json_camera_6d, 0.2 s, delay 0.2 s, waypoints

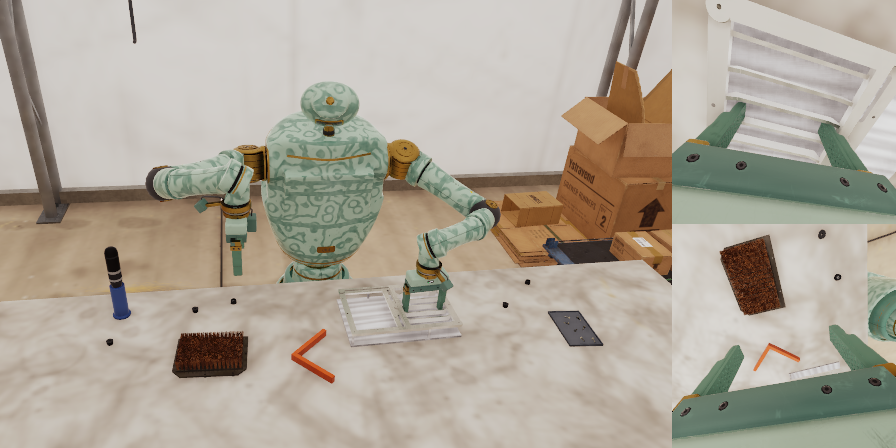R -237 80 1370, -4 87 49, -10 -49 86, 110. L 247 238 1597, -4 87 49, -97 8 -23, 93. Base. Camera 1013, 4 -87 -49
{"right": {"position": [-0.237, 0.080, 1.370], "rotation": [-0.994, 0.016, -0.110, -0.104, -0.491, 0.865], "gripper": 0.110}, "left": {"position": [0.247, 0.238, 1.597], "rotation": [0.236, 0.485, -0.842, -0.971, 0.080, -0.226], "gripper": 0.093}, "base": [0.000, 0.000, 0.000]}

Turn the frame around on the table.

{"right": {"position": [-0.262, 0.140, 1.379], "rotation": [-0.993, 0.018, -0.112, -0.107, -0.491, 0.865], "gripper": 0.110}, "left": {"position": [0.249, 0.235, 1.596], "rotation": [0.207, 0.488, -0.848, -0.977, 0.064, -0.201], "gripper": 0.094}, "base": [0.000, 0.000, 0.000]}
